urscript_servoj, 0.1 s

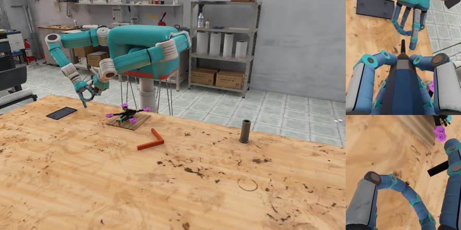R joints 65 68 -85 115 -81 28 -123, 411 -151 85, 11 66 -74, 98 -17 -1, 0, tips 0 -5 111, 75 0 122, 0 6 111, -76 0 122. L joints 90 30 -88 69 -34 60 -101, 472 -40 192, -33 -66 -68, -60 -41 69, 27, tips 0 20 122, 20 0 122, 0 -20 122, -20 0 122. Torso joints 420. Base. Camera 1450 790 635, -83 -34 -44, -38 93 0
servoj([1.1427, 1.1798, -1.4908, 2.0152, -1.4160, 0.4909, -2.1386]) # right
rq_move(255) # right
set_thumb([0.000, -0.005, 0.111]) # right
set_index([0.075, 0.000, 0.122]) # right
set_middle([0.000, 0.006, 0.111]) # right
set_ring([-0.076, 0.000, 0.122]) # right
servoj([1.5773, 0.5226, -1.5445, 1.1989, -0.5882, 1.0496, -1.7646]) # left
rq_move(200) # left
set_thumb([0.000, 0.020, 0.122]) # left
set_index([0.020, 0.000, 0.122]) # left
set_middle([0.000, -0.020, 0.122]) # left
set_ring([-0.020, 0.000, 0.122]) # left
set_torso([0.420])
set_base([0.000, 0.000, 0.0000])

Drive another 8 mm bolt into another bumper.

servoj([1.1430, 1.1764, -1.4894, 2.0115, -1.4138, 0.4932, -2.1411]) # right
set_thumb([0.000, 0.004, 0.103]) # right
set_index([0.076, 0.000, 0.121]) # right
set_middle([0.000, -0.009, 0.099]) # right
set_ring([-0.077, 0.000, 0.121]) # right
servoj([1.5746, 0.5367, -1.5516, 1.2582, -0.6010, 1.0054, -1.7408]) # left
rq_move(230) # left
set_thumb([0.000, -0.005, 0.106]) # left
set_index([-0.015, 0.001, 0.095]) # left
set_middle([-0.001, 0.016, 0.095]) # left
set_ring([0.015, 0.001, 0.096]) # left
set_torso([0.422])
set_base([0.000, 0.000, 0.0001])
